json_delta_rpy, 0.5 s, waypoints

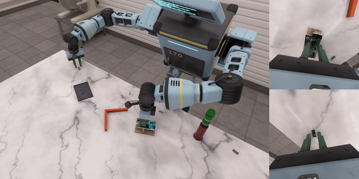R 412 -649 31, 0 0 -100, 92 -40 0, 24. L 554 21 69, 0 -1 -100, -91 -41 0, 27. Base. Camera 990 261 798, -58 -40 -71, -58 81 1

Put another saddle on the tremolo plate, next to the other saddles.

{"left": {"position": {"x": 0.0, "y": 0.0, "z": 0.5}, "grip": 0.38}}
